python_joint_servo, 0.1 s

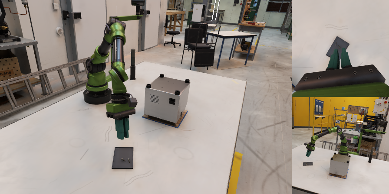R joints 16 39 -34 86 -138 -51 -28, 425 -351 117, 23 -23 -95, -31 -94 15, 12. Camera 752 -830 563, -40 80 -45, 88 47 5
arm.servo_j([0.277, 0.676, -0.594, 1.499, -2.415, -0.893, -0.481])
arm.gripper.move(0.012)

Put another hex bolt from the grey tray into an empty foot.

arm.servo_j([0.364, 0.812, -0.541, 1.337, -2.405, -1.097, -0.520])
